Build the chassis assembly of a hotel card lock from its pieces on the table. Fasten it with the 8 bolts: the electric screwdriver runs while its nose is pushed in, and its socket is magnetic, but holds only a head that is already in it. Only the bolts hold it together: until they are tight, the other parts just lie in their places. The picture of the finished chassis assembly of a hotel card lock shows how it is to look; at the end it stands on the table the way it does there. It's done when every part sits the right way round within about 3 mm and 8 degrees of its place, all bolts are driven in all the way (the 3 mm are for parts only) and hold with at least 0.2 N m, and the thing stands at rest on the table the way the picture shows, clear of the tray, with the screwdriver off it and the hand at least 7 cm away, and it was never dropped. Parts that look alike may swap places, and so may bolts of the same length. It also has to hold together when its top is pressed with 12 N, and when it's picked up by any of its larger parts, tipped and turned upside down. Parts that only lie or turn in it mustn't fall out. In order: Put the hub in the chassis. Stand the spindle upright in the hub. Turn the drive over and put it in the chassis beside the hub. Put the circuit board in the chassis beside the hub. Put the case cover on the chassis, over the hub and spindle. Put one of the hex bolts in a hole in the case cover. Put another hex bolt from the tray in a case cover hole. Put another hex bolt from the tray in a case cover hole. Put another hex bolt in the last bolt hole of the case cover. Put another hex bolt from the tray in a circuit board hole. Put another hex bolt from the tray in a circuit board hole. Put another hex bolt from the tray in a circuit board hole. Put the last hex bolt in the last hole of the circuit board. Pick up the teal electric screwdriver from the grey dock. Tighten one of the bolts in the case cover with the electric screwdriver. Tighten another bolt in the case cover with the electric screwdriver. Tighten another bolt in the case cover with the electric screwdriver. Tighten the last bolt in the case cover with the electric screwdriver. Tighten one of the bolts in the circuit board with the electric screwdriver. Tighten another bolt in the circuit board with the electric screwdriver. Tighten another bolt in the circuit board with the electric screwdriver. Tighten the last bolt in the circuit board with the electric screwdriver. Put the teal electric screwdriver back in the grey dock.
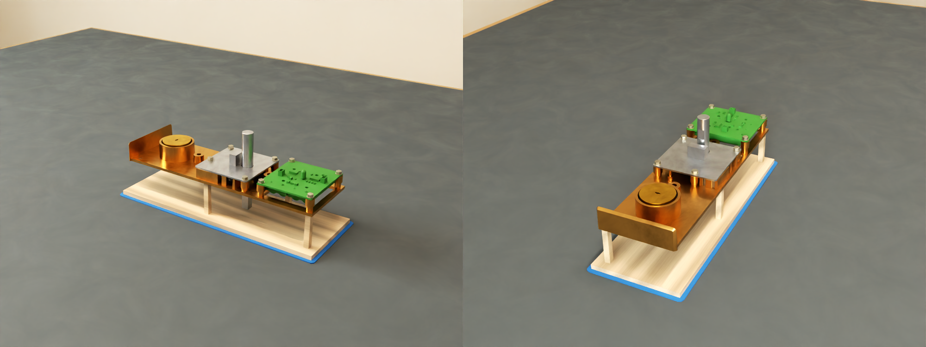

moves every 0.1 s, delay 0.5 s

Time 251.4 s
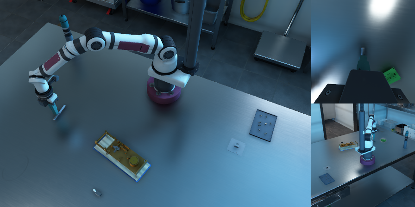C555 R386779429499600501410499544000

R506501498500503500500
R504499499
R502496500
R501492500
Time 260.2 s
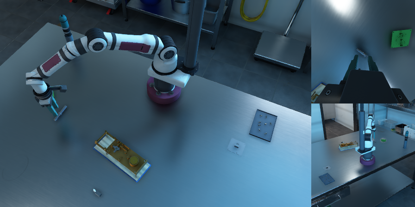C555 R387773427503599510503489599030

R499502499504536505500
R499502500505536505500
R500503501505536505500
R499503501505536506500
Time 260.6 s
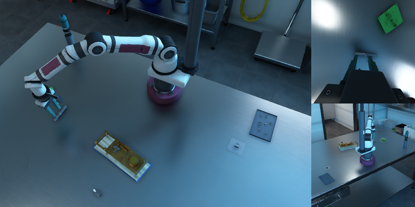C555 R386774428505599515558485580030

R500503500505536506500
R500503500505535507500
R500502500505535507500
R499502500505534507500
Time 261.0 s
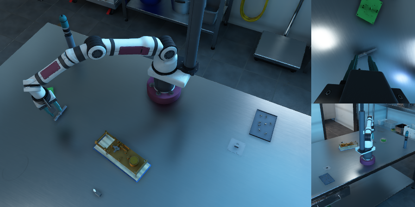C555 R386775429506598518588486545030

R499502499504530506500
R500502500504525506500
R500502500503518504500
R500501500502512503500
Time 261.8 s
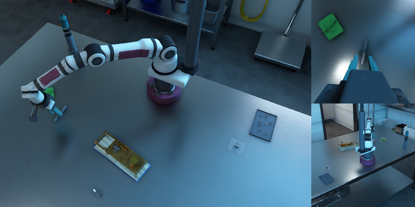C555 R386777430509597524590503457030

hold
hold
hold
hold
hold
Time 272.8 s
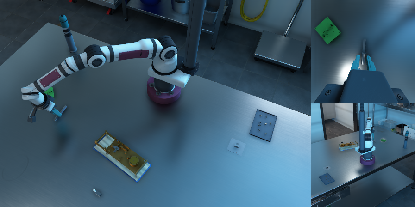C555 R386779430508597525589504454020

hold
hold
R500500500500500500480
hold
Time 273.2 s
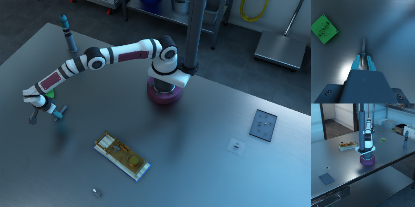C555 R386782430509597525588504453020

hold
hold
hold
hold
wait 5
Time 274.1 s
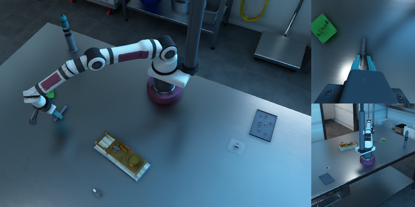C555 R386782429509597525588504453011

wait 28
R499499500
R499498500
R500492501
R501483501
R501471500
R500459500
R502454498499498499500
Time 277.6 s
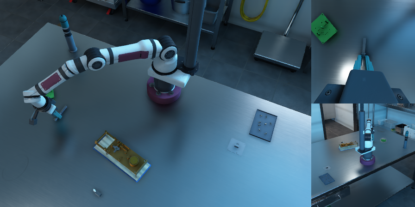C555 R386782429509597524588504453011

R506455493496496498500
R511461485492493497500
R517470477487490496500
R525480470482486495500
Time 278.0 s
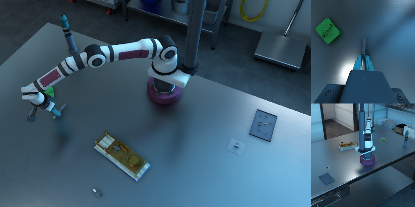C555 R386771429508597524588504453011

R533488463476482493500
R539493458472479492500
R544495456470478492500
R547495457468477492500
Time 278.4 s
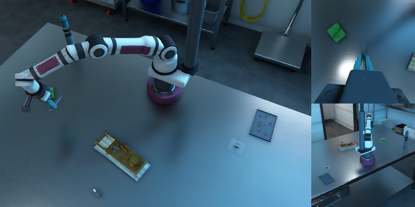C555 R390755424509599515592497462011

R549495460468477491500
R550495465468477491500
R552496469468478491500
R552497473467479490500
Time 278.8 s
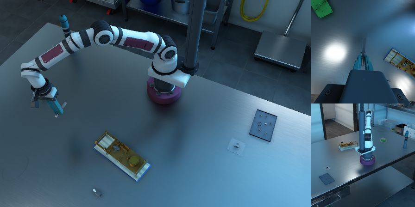C555 R403752410517598487598482489011

R552496476468480489500
R551495479468481489500
R549496482470483489500
R544500487473485490500
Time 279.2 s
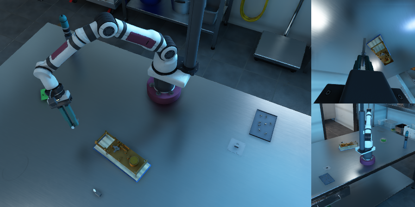C555 R423751394537582456592475531011

R536505492478488491500
R527509495483492493500
R519511497488495495500
R511511498493497497500
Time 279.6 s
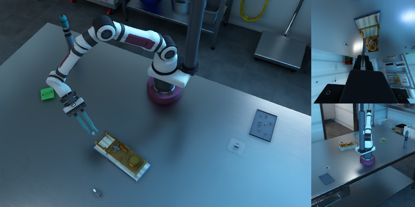C555 R444749384561551439576485563011

R505509499497498498500
R502506500
hold
R500501500
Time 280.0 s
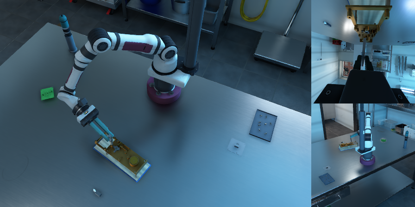C555 R459752380575524438564498577011

hold
hold
hold
hold
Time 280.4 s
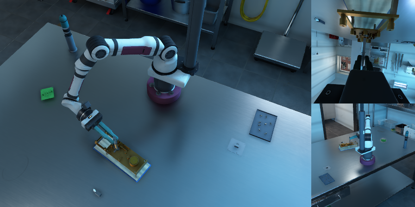C555 R460755380577521439562499578011

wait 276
R500501500501503500500
R500502499503510501500
R500502499505511501500
R499502498506507501500
R499502498505502501500
R500502498
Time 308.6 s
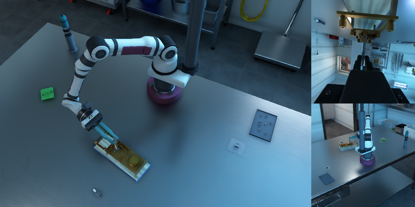C555 R460755380576521438563498577011

hold
R500502500
R500502500
hold
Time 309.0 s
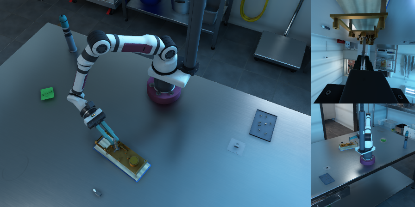C555 R460756380568527432571494570011

R500501499
hold
R500501499
R500501500499500500500
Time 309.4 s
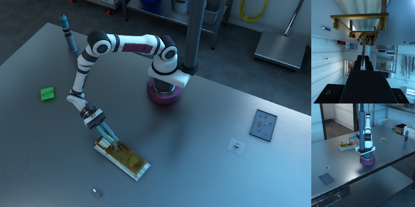C555 R460757379568527432571494570011

R500501500497500499500
R500500502496500499500
R500500502495500499500
R500501503495500500500
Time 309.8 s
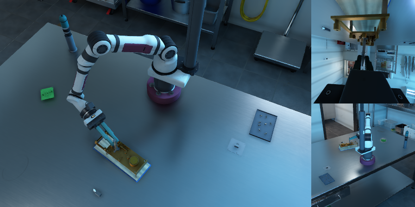C555 R460757379568527432571494570011

R500501502496500500500
R500501501
R500501501
hold
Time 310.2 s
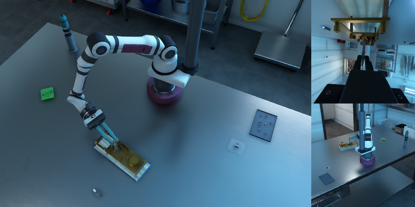C555 R460757380569523431571498570011

hold
hold
hold
hold
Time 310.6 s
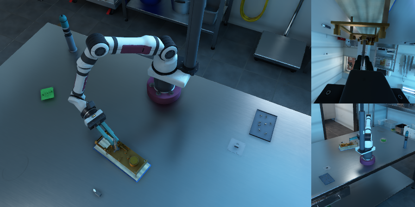C555 R460758380569521430571499570011

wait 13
R500501500
R500502500500499500500
R499504500
R499505500
R500506500
R500506500501499500500
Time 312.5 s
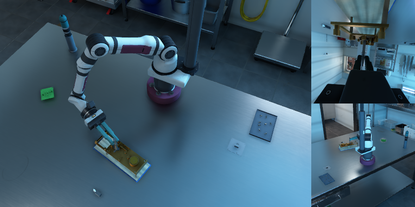C555 R460758380569521430571499570011

R500505500
R500505500
R500505500
R500505500
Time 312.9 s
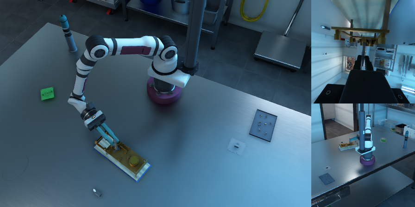C555 R460760380569521431571499571011

R500505500500499500500
R500506500
R500506500500499500500
R500506500
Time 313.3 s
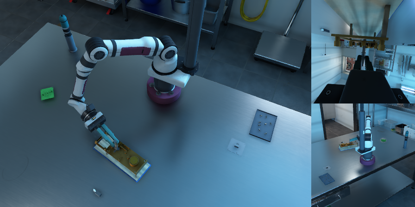C555 R460762380570521432570499572011

R500505500500499500500
R500505500
R500505500
R500505501
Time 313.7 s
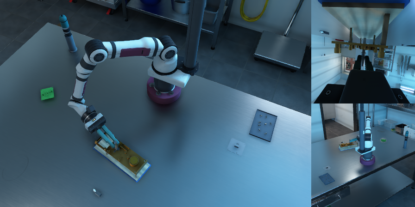C555 R460765380571521433569499573011

R500504500
hold
hold
R500501500500500501500
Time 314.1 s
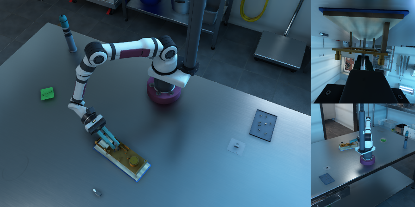C555 R460767380572521434568499573011

hold
hold
hold
hold
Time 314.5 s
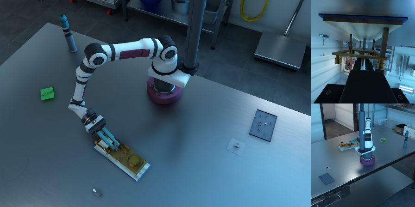C555 R460767380572521433568499573011

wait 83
R500501500500500500514
R500501500500500500511
hold
hold
hold
hold
hold
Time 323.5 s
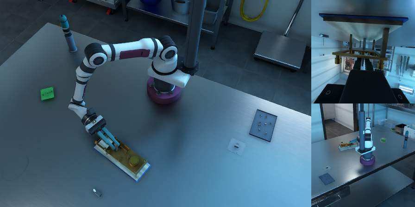C555 R460768380572520433568499573024

hold
hold
hold
hold
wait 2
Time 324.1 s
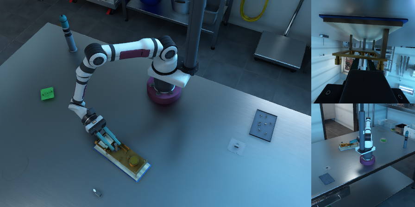C555 R460768380572521433568499573022

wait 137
R499499501
R498498502
R496496504
R493493506
R492486507
R493478507500499501500
R494471502499499505500
R495468496498498509500
R496472490497497514500
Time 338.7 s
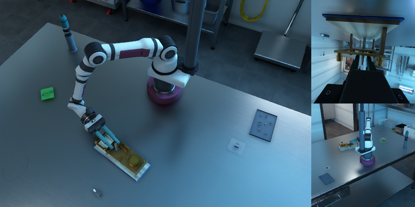C555 R458765382571521433568499573022

R496479485497496519500
R496487481496494525539
R495495477495492530500
R494501475495490533500
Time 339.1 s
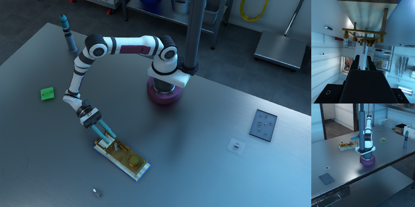C555 R455753382570527434567507574022

R493504475496488534500
R492505475497486534500
R491505475499484534500
R491504474500483534500
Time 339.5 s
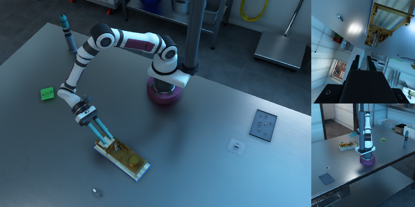C555 R453749374562548438551534579030

R492504475501481532500
R491504475502480531500
R491504475504479531500
R491503475506478530500
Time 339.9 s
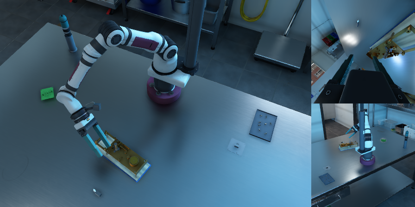C555 R451750363545573448511553584061

R490503476507477529500
R490505477508477527500
R492508479509478523500
R494514481509481520500
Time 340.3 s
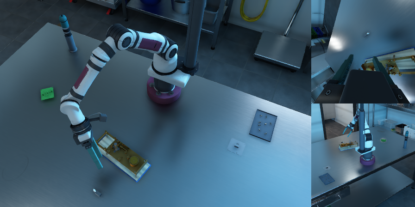C555 R448751354526588460469547583061

R495522484508485516500
R497531488506489511500
R498538493504493507500
R499540497502496504500
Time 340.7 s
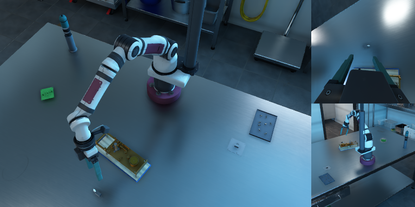C555 R445753343499597476428516567061

R500537500
R500529501
R499519501
R499511501
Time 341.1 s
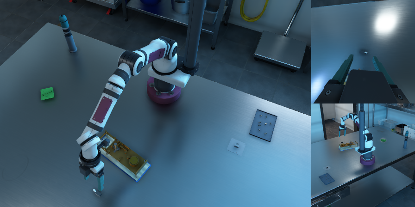C555 R444766338488598483418500557061

hold
R500501501
hold
hold
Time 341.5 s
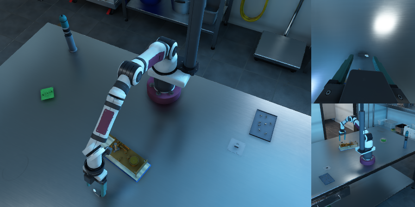C555 R444777338488598483417499556061

hold
hold
hold
hold
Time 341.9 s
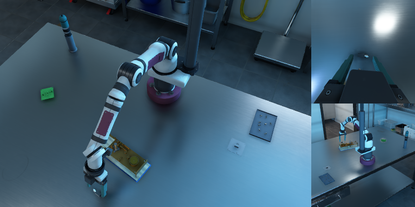C555 R444777339488598483417499556061

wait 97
R500500500500500500488
R500502499
R500504499
R499507499
R499509499
R499510499
R499509499
R499506499
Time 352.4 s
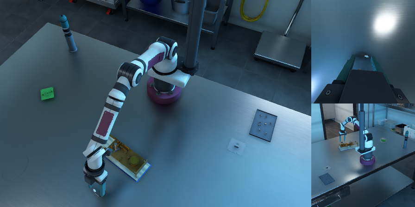C555 R444778338488598483417499556049

R500503499
hold
R500501500
hold
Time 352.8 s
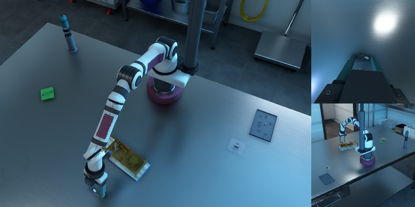C555 R444783338488598483417499556049

R500500500500500500460
R500500500500500500460
R500500500500500500460
hold
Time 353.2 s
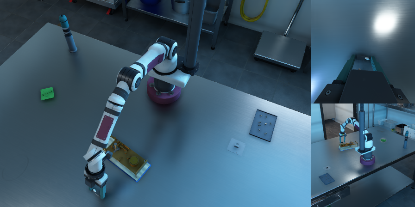C555 R444783338488598483417499556049

R500500500500500500461
hold
hold
hold
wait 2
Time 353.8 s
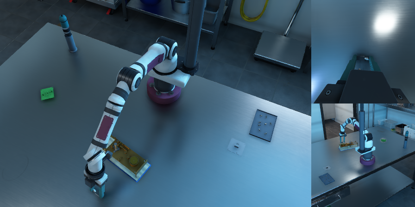C555 R444783338488598483417499556038

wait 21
R500499500
R501497500
R504494500500499500500
R508492499500498500500
R516491497501495500500
R526492496501492500500
R537495495500489500500
R545499496500486500500
R549500497500485499500
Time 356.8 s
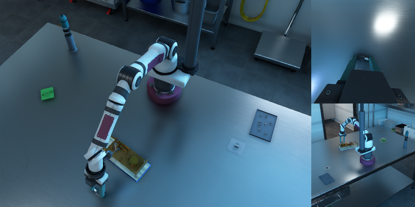C555 R445781338488598483417499555038

R552499498500484499500
R552500501501484499500
R552501504501483499500
R551501506500484499500
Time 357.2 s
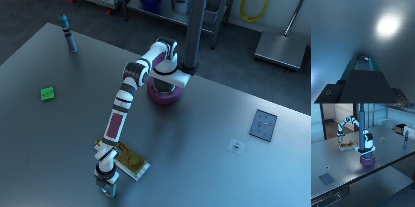C555 R462779336490598481408498539038

R550501508500484499500
R546502509500485499500
R540504509500487499500
R532506508501489499500
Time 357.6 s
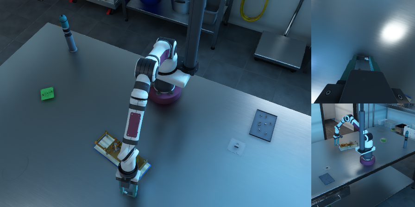C555 R484779337495598480401498517038

R524506506501491499500
R516506504500495499500
R510506502500497499500
R504504501
